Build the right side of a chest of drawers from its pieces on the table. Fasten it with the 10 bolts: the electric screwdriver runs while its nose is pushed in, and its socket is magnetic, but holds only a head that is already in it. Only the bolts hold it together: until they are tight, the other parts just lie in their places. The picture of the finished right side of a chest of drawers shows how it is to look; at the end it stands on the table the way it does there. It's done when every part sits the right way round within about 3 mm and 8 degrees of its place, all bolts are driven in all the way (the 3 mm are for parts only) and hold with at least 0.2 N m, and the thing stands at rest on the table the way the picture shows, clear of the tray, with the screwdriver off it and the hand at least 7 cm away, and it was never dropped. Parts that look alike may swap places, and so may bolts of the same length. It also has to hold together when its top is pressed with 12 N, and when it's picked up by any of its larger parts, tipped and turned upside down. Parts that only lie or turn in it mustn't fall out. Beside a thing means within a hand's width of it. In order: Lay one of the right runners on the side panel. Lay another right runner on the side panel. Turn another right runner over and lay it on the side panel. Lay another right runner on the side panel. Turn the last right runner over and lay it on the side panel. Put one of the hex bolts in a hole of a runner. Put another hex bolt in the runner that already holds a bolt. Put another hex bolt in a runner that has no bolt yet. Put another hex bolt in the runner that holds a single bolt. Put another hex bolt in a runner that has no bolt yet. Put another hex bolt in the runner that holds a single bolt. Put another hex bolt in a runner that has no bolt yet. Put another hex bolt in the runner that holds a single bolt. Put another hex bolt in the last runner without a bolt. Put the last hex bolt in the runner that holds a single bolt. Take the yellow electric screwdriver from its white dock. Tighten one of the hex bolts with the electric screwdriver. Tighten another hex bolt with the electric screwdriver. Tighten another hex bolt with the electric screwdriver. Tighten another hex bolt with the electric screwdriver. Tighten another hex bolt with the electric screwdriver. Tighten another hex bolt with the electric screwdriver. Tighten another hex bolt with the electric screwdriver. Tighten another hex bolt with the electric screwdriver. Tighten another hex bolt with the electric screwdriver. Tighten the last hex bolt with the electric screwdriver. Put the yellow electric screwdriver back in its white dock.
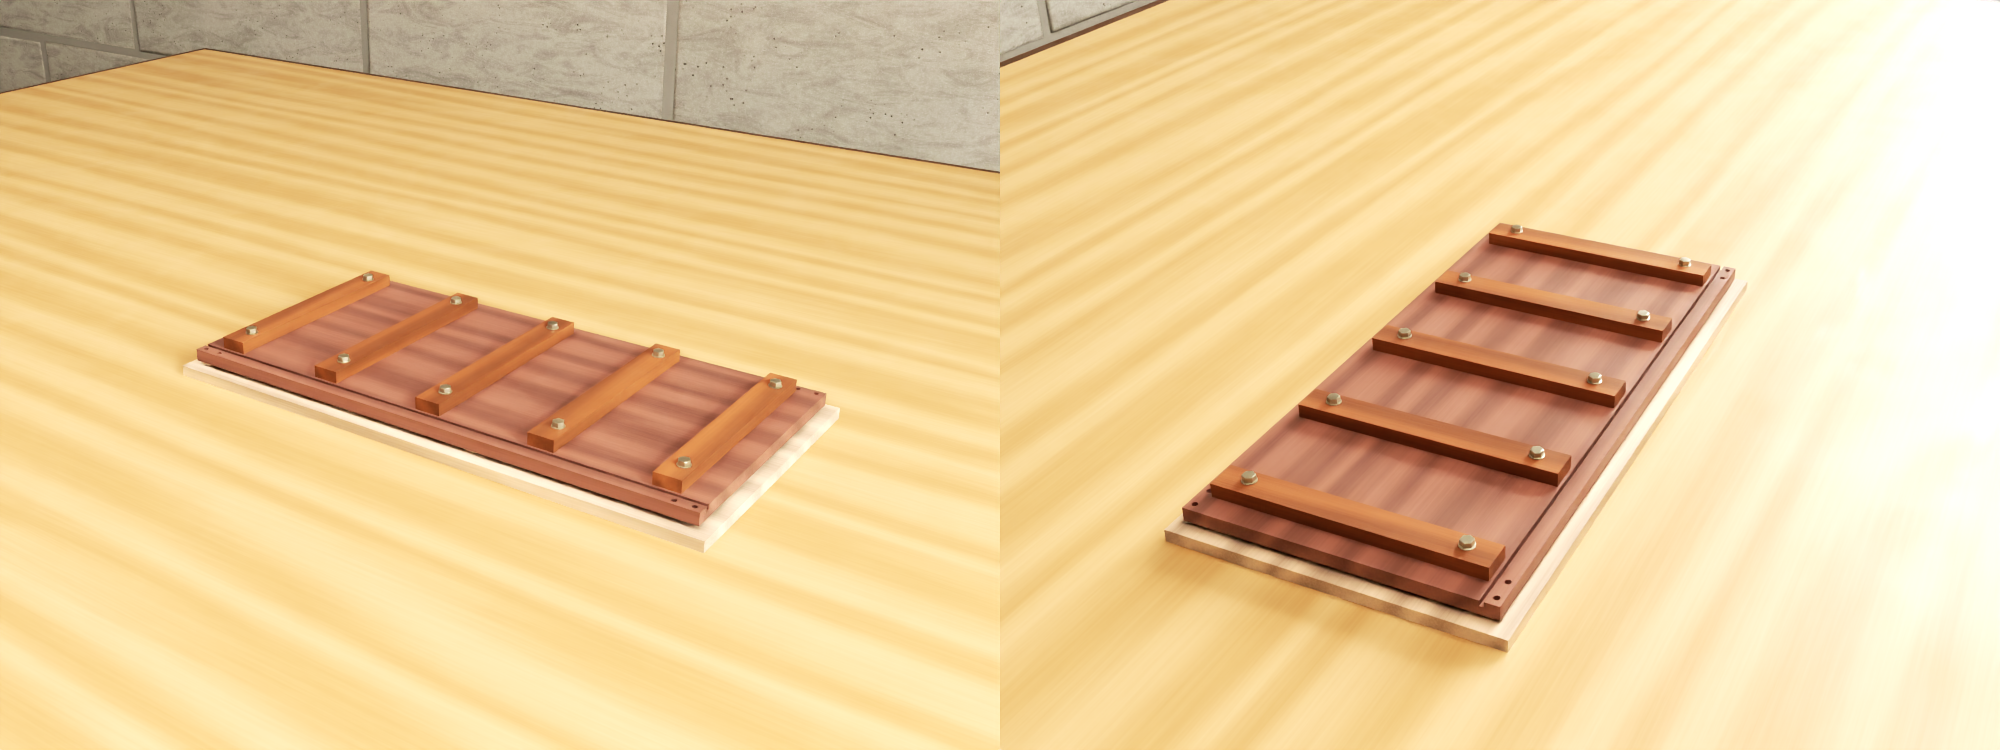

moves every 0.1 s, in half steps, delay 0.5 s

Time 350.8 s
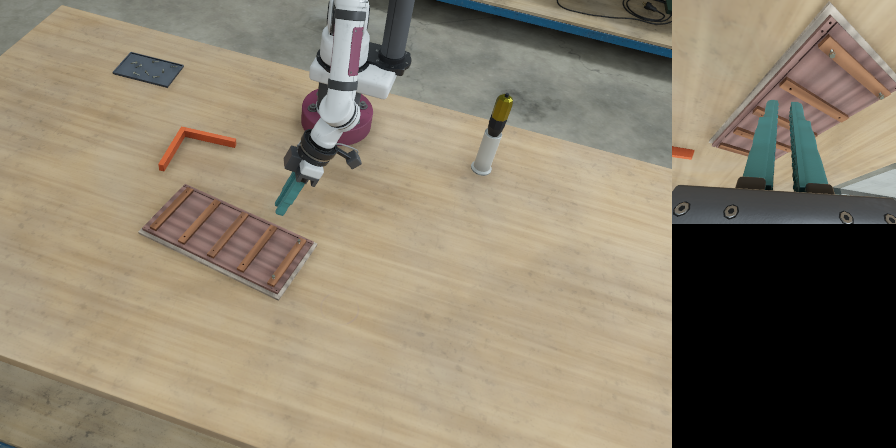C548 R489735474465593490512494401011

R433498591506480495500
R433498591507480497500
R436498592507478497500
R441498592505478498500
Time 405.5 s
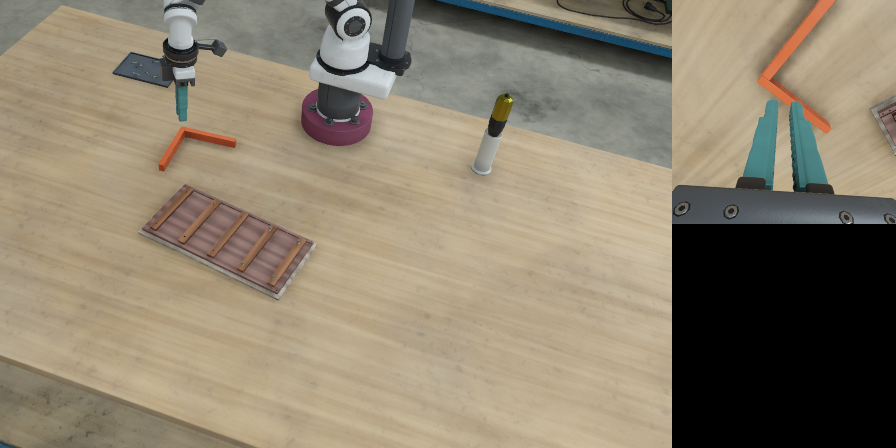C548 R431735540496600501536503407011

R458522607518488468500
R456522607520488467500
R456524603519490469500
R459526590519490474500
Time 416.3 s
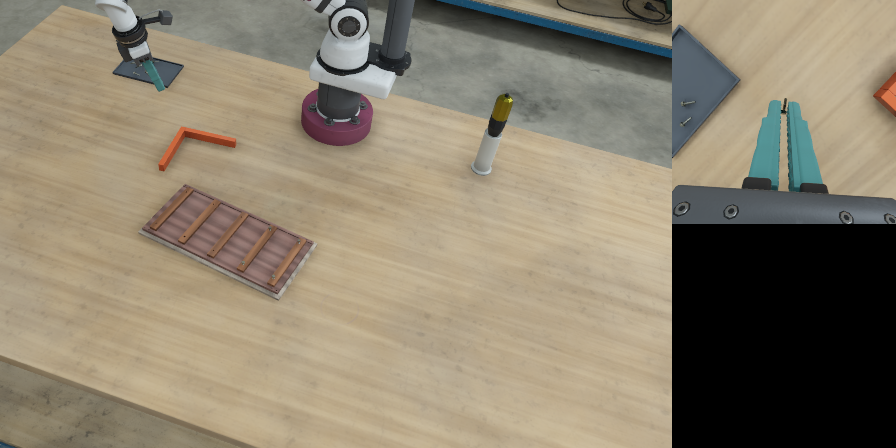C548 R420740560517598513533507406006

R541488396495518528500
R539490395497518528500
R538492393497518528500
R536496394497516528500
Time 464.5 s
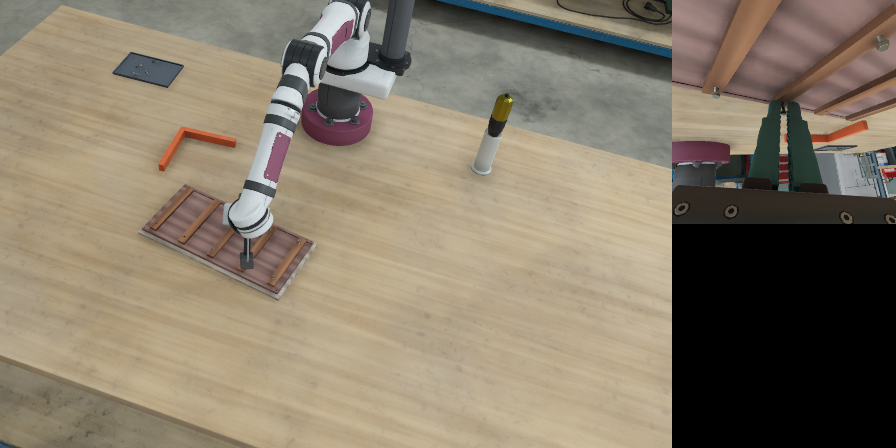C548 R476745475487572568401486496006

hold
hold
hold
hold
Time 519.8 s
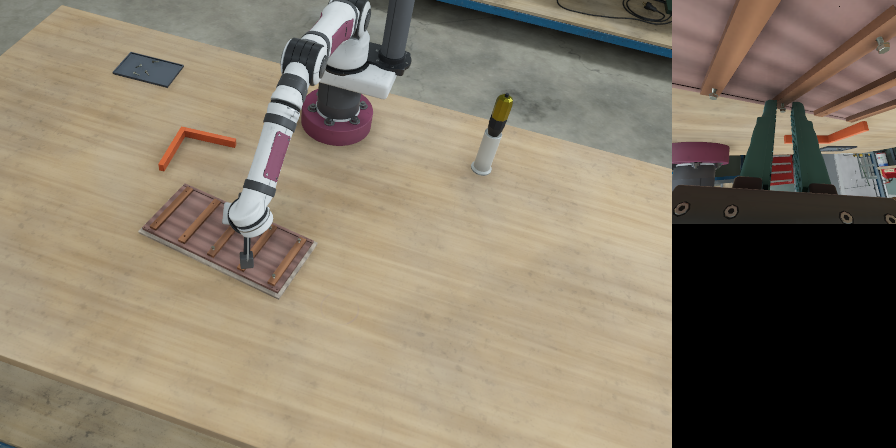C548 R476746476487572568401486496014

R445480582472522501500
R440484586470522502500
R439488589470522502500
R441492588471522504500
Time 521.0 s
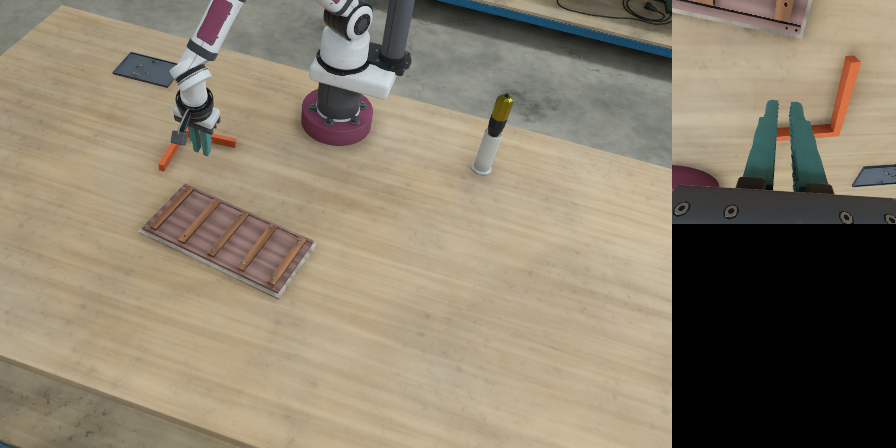C548 R450737515500597523408491539011

R440500595475518513500
R440504597478518514500
R443510598479518516500
R446512601479518516500
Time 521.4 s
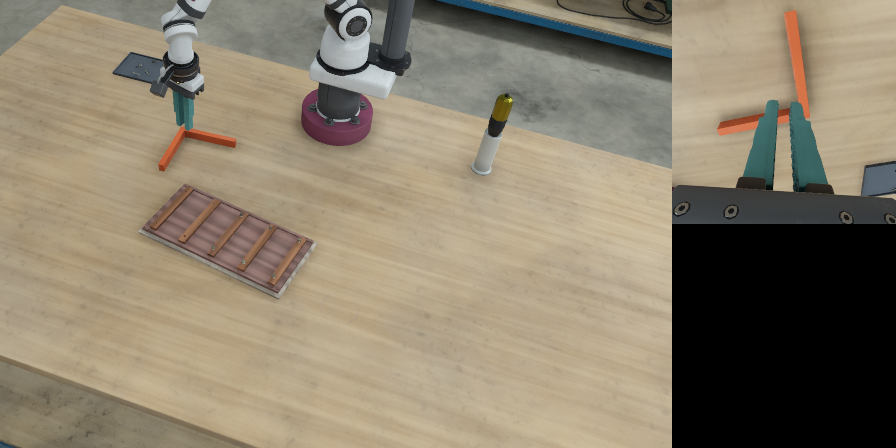C548 R437737535494600501417494555011

R446516601479518516500
R443516598481516517500
R445516597481516517500
R445514597482516519500
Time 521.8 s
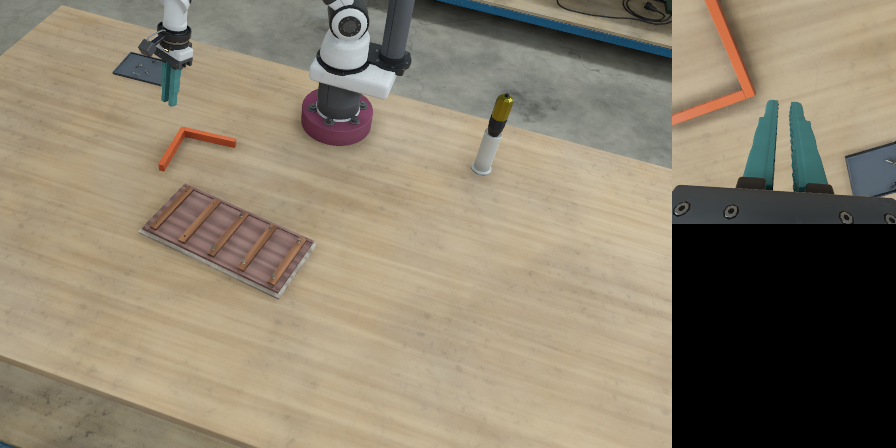C548 R427738552485598486424498565011

R445514597480516520500
R445514597481516522500
R447516598483516521500
R455520590487516519500
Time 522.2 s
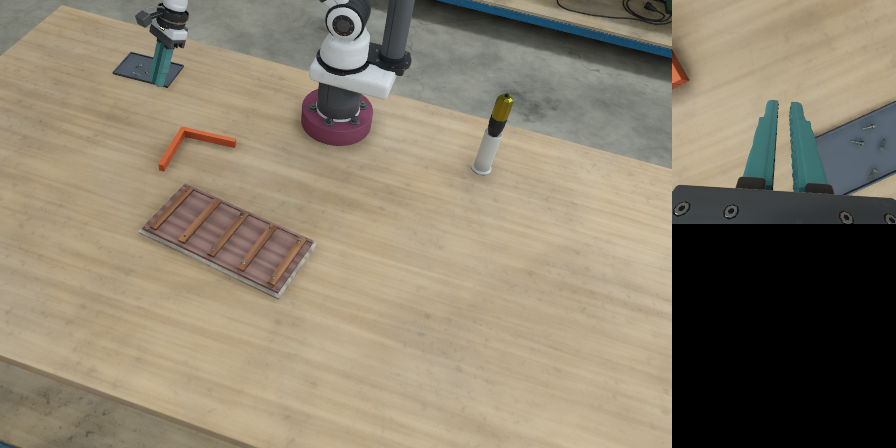C548 R416741571472592474432501574011

R468530560491510515500
R481534531495506509500
R491522510
R497508503
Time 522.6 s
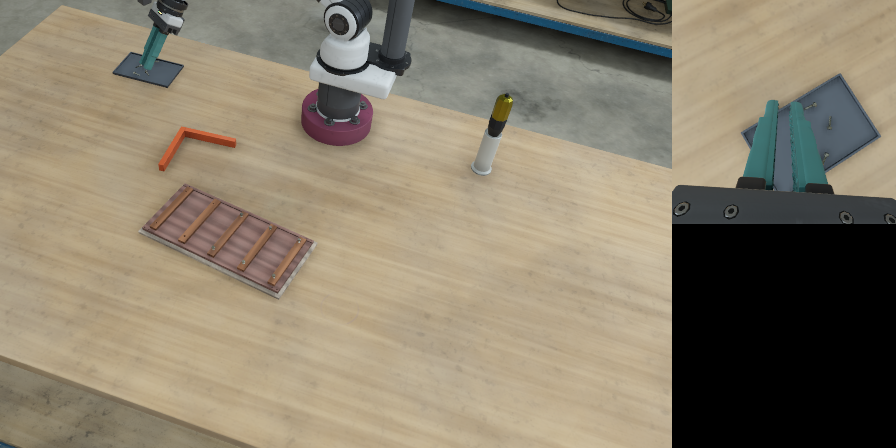C548 R405744591457583465441503581011

hold
R500500500501500502500
hold
hold
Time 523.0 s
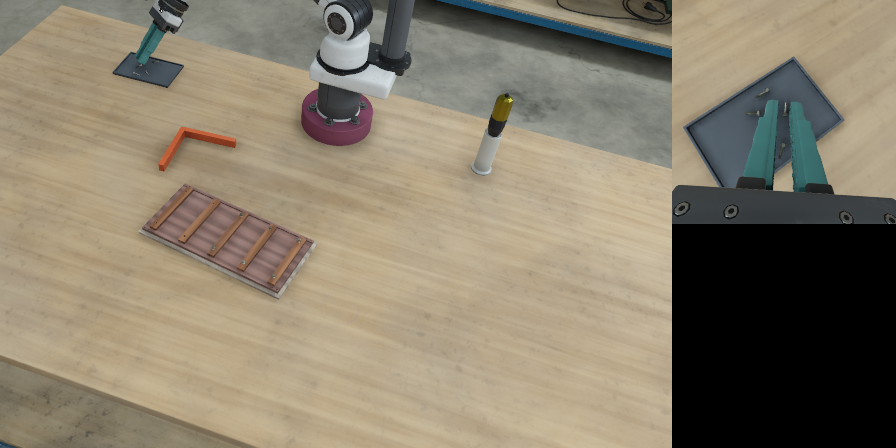C548 R400750599450579463445504583011

hold
hold
hold
hold
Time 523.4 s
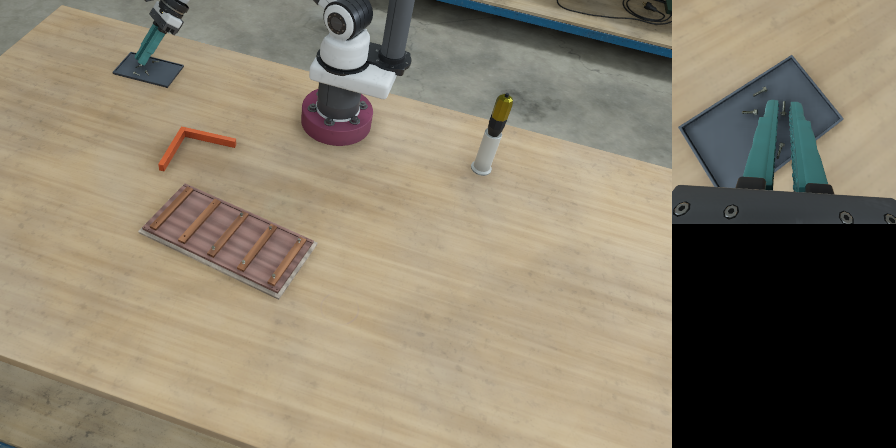C548 R400750599449578464445503583011

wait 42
R500506500
R497512499
R497514499
R497512499
R498508501
hold
hold
R500504500500502500490
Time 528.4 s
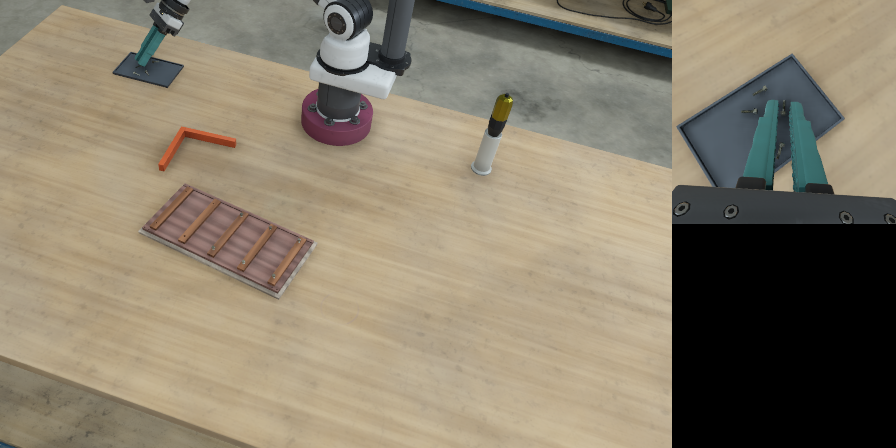C548 R400752599450578464445503583011

hold
hold
hold
hold
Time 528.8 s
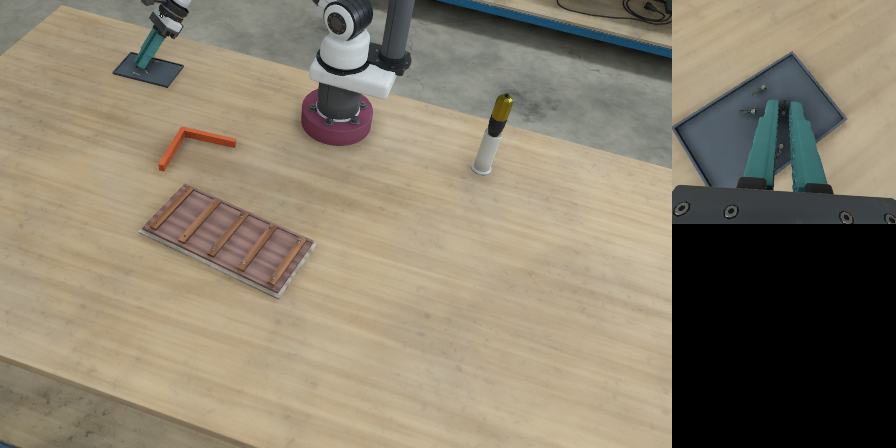C548 R400753599449578464445503583011

hold
hold
hold
hold
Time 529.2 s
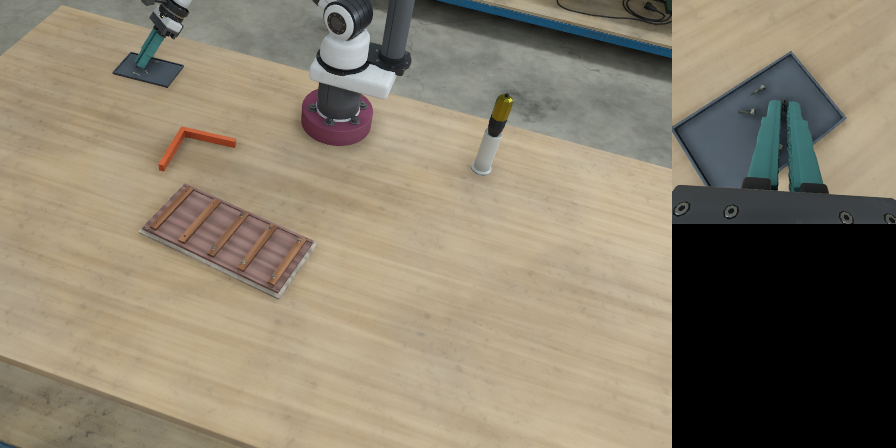C548 R400753599449578464446503584006

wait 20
R501494497501496497500
R503474492506488493500
R510458474510478489500
R522460437514470483500
R532468411519462478500
R538476398521460479500
R539480395522458481500
R540480392522458481500
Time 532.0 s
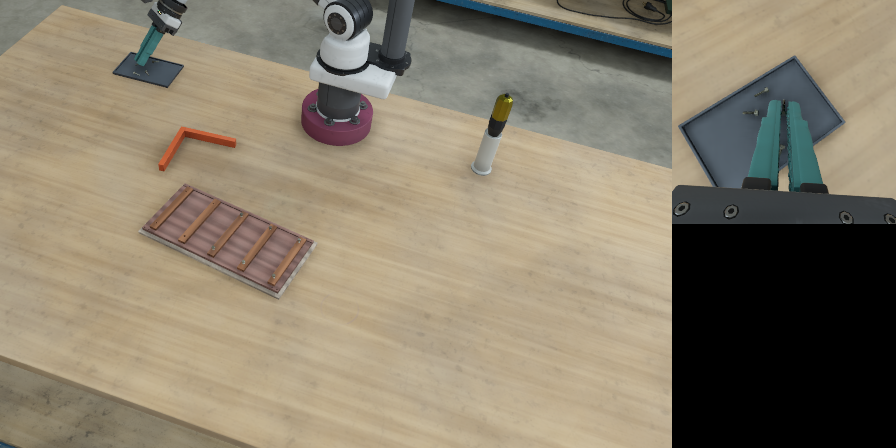C548 R401748597455581463439502579006

R540478392523458483500
R538480393525460487500
R538482393526460489500
R538484393526460490500
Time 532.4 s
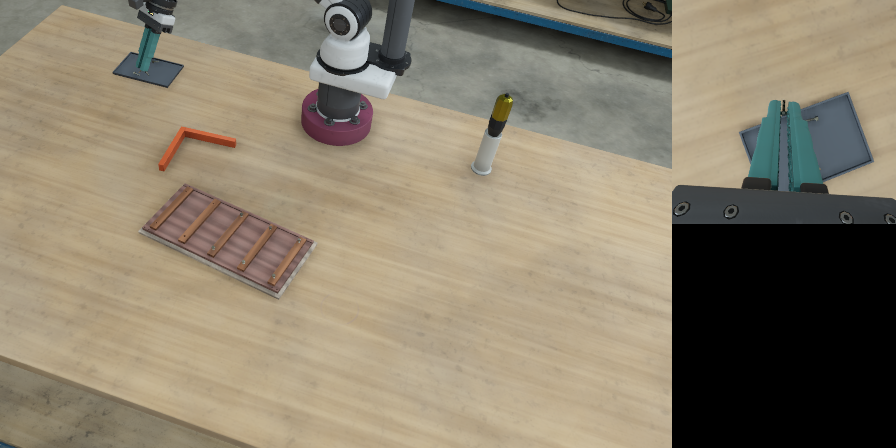C548 R408742578476592468421500561006

R538486393525460493500
R537490396526460495500
R538492398527460497500
R538492398527460497500
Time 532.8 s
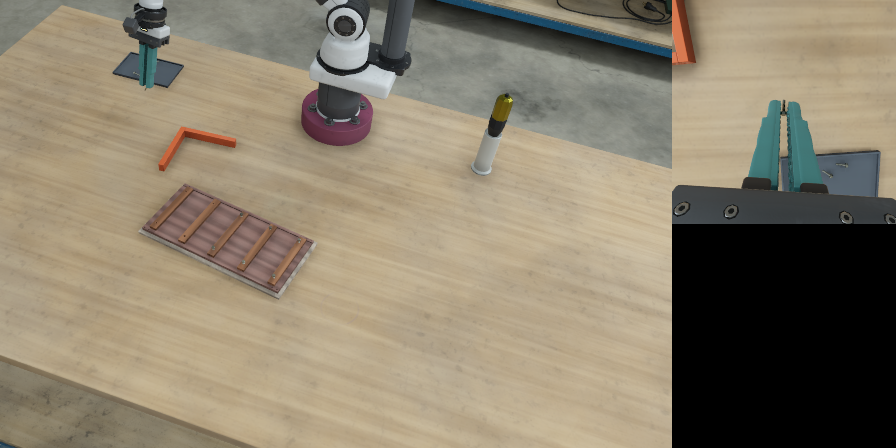C548 R415738557493598482407500536006

R537492396526460499500
R538496398526460504500
R540500399525460506500
R540502399525460506500
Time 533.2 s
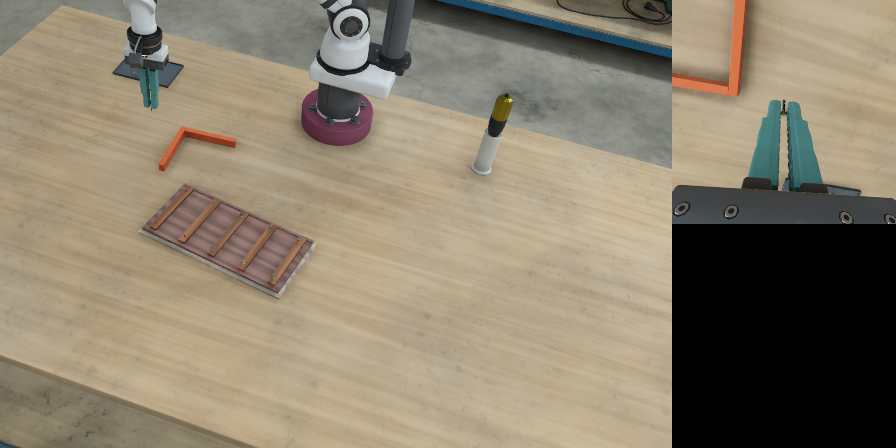C548 R423735537499600501400498508006

R541506396526460508500
R541510396525460511500
R539512397524460514500
R540514399522458514500
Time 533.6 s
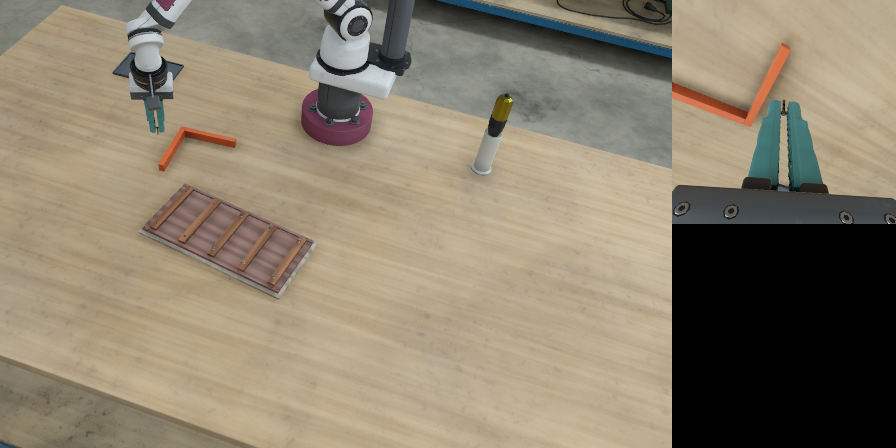C548 R429734516493598520402498479006

R540514399521458517500
R539514397519458518500
R539516395518458520500
R539518395516458521500
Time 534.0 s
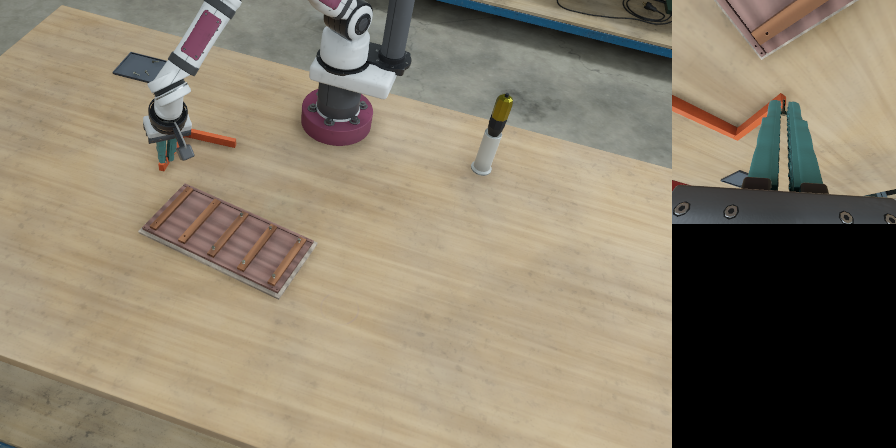C548 R437735495478591535413497451006

R533522413513464518500
R521532445508476512500
R510532474503488507500
hold
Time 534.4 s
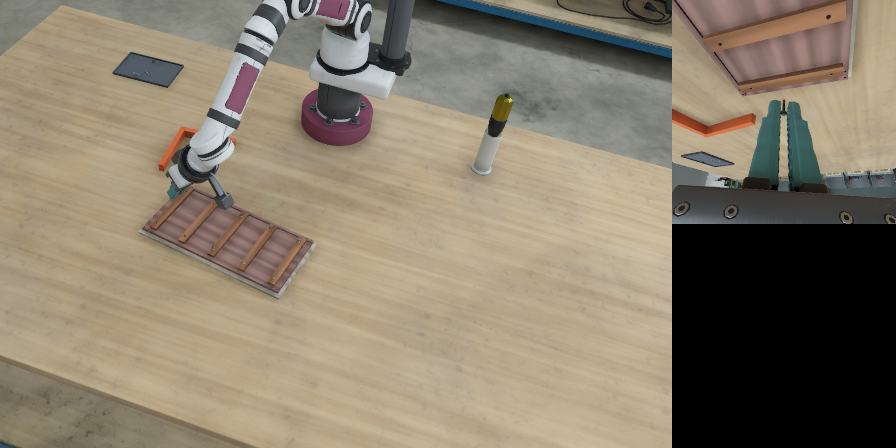C548 R444737474455581538431496427006

R501506497500498500500
hold
hold
hold
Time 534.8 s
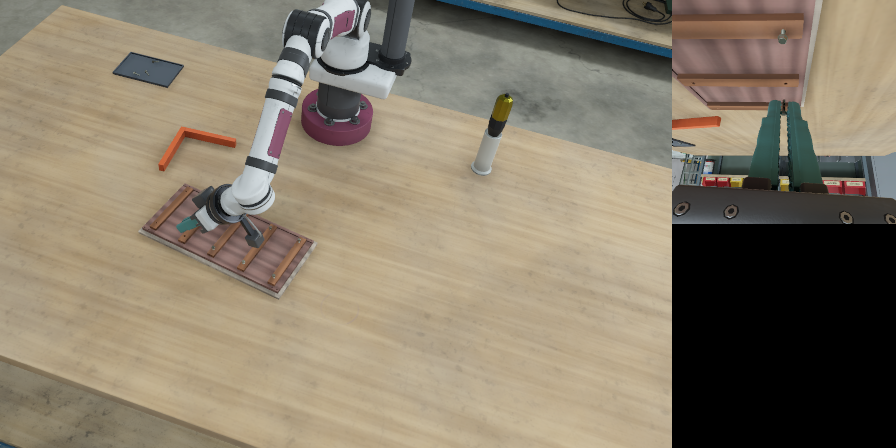C548 R448742461441573534446496416006

hold
hold
hold
hold
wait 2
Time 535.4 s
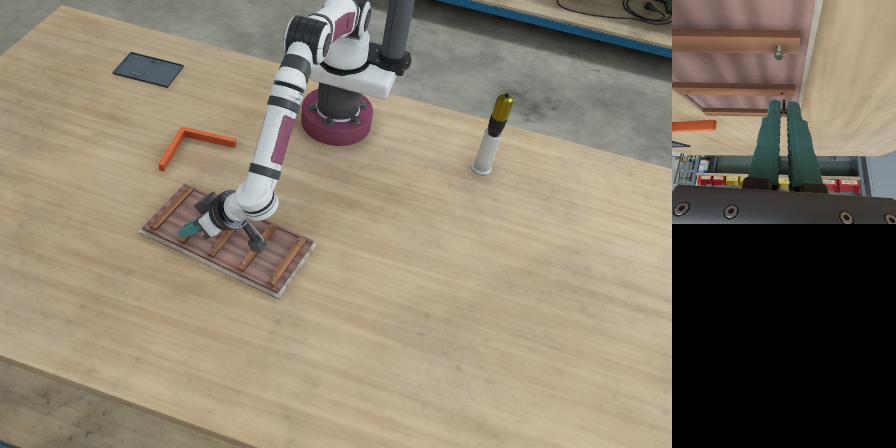C548 R448743460441573534446496416006

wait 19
R501502502
R502506504
R501508502
R500508500
hold
R500504500
hold
R499502498
R502502499
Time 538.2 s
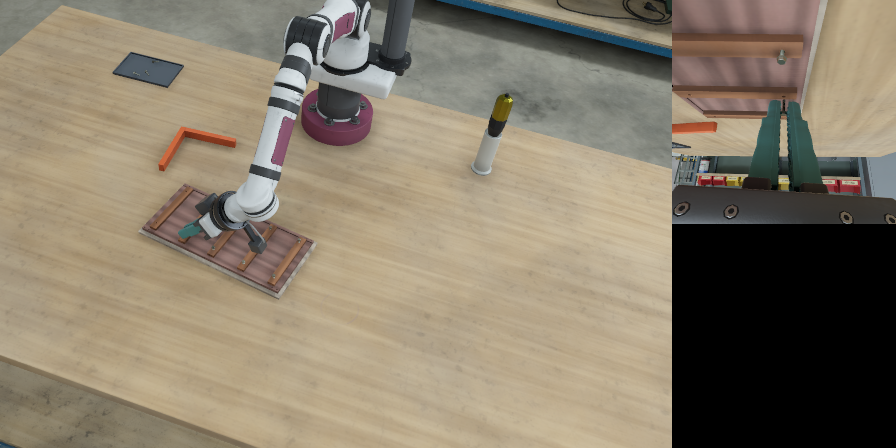C548 R449744461441573534446496416006

hold
R501502502
R498500501
hold
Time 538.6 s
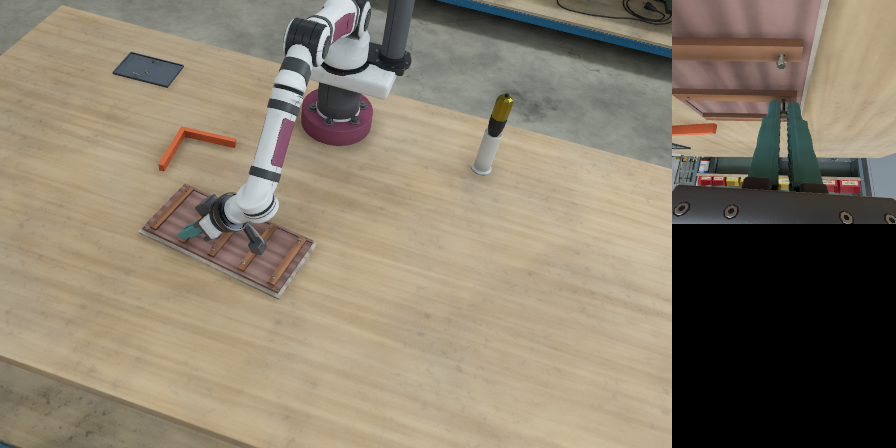C548 R449745461441573534446496416006

R499502498
hold
hold
hold
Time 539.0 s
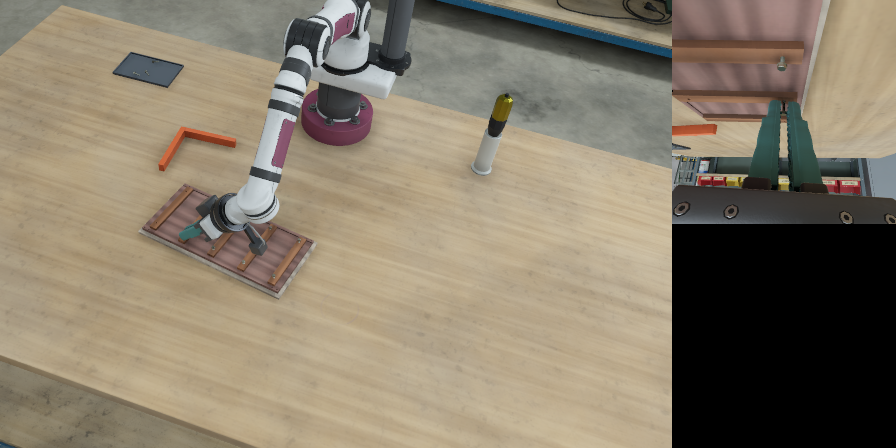C548 R449745461441573534446496416006

hold
hold
hold
hold
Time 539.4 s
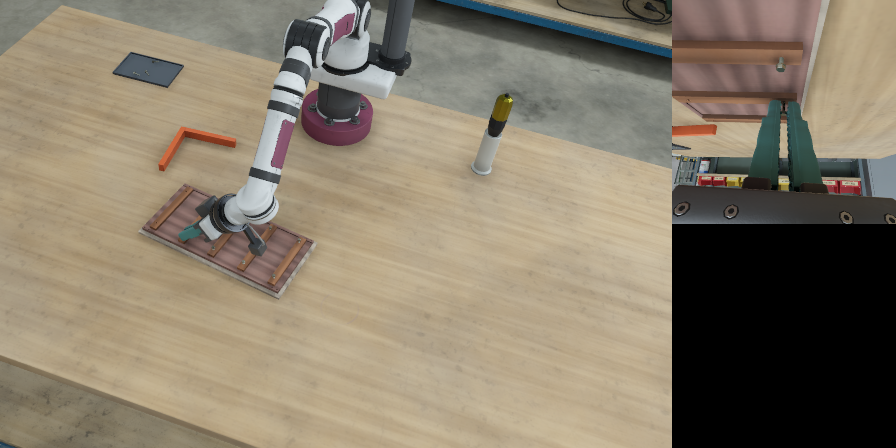C548 R449745461441573534446496416006

hold
hold
hold
hold
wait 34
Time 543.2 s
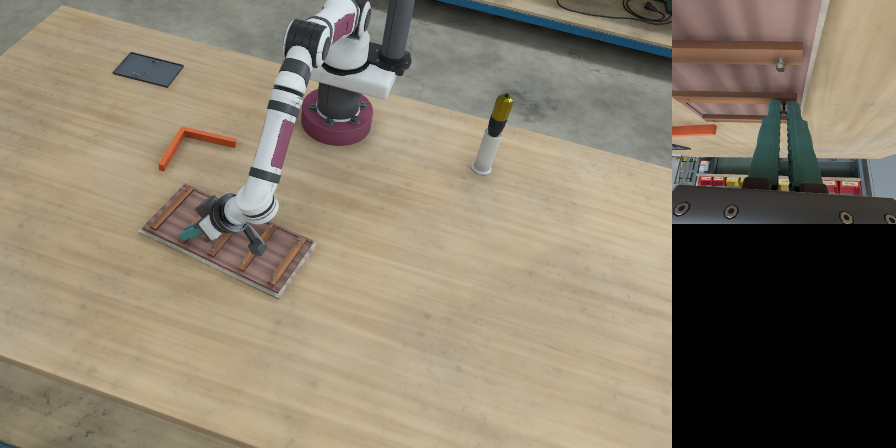C548 R449745461441573534446496416006

hold
hold
hold
hold
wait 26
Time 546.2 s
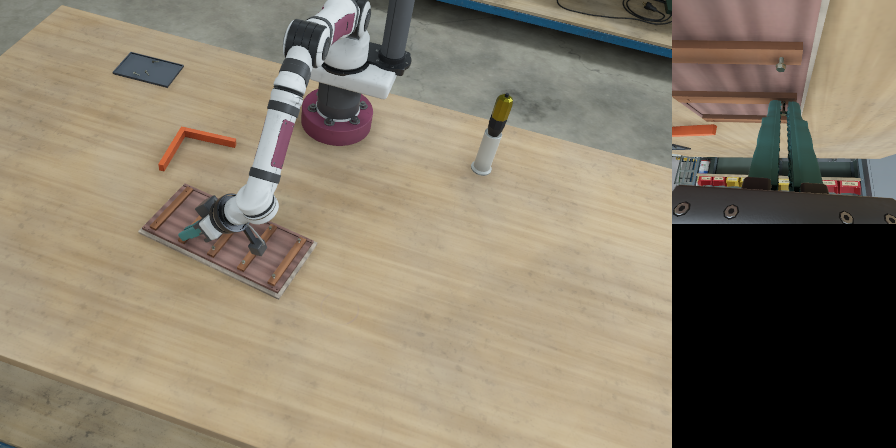C548 R449745461441573534446496416006

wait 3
R502500499
R503502501500500500514
R503502501500500500508
hold
hold
R498498501
R495482502498492496500
R491464509496484491497
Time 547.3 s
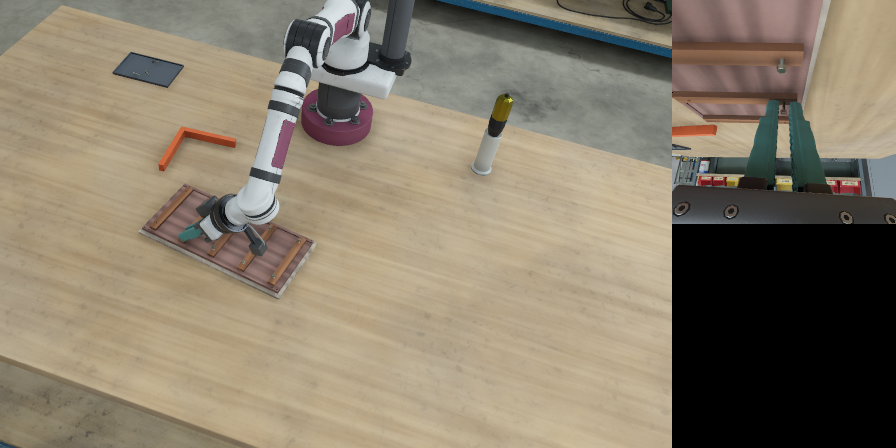C548 R449746461441573534446496416018

R473458527489476474507
R453464547482472460500
R443470567482468455500
R443474578488466457500
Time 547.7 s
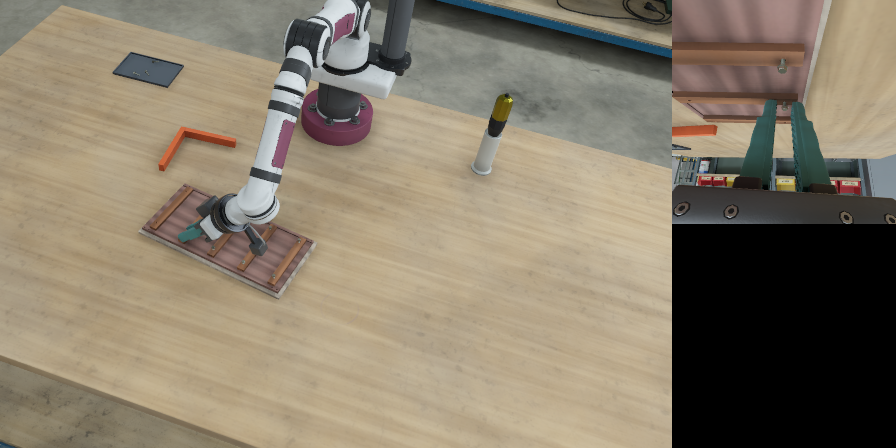C548 R448744461441574532448496415014

R446478585493462464500
R450484588496458471500
R457488594499454478500
R463492600502450484500
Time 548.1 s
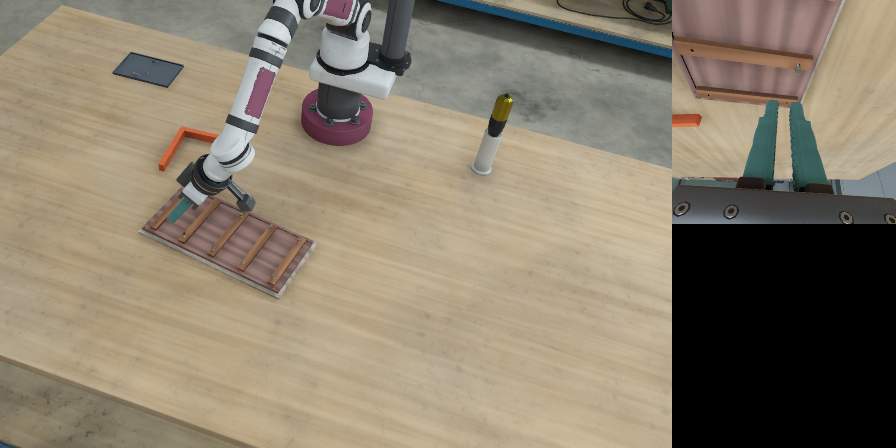C548 R440737470456589513465496406011

R468494604503450488500
R469496606505448491500
R468498609506448493500
R468502609506448495500
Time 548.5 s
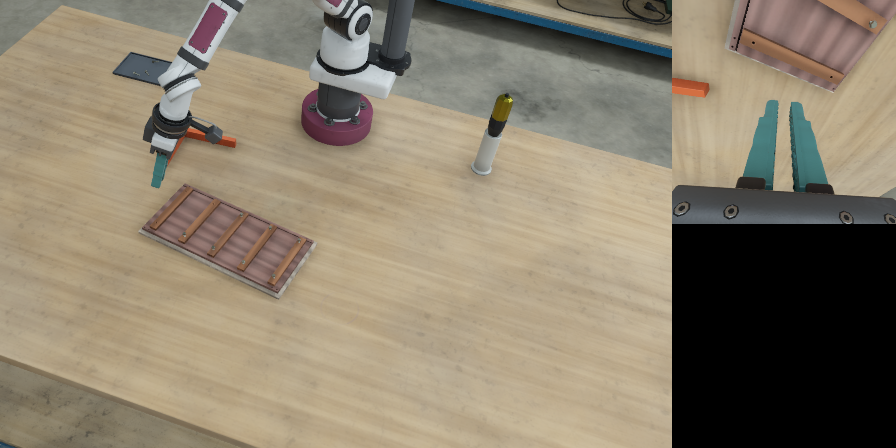C548 R430734488475597498494496400011

R470502610505446498500
R472502609504444500500
R472504609504444500500
R471506607504442500500
